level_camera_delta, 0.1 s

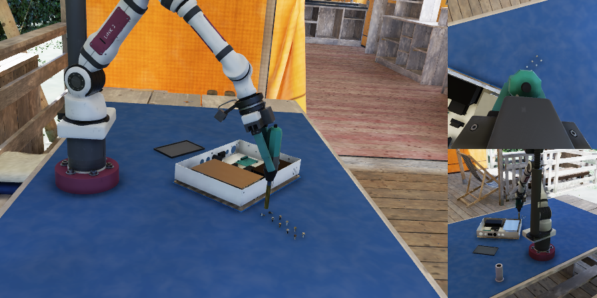R 149 411 1018, 42 89 -16, -35 0 -94, 34. Camera 557, 3 35 94, 100 -8 0

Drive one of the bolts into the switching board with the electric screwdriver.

R500494501500499500466
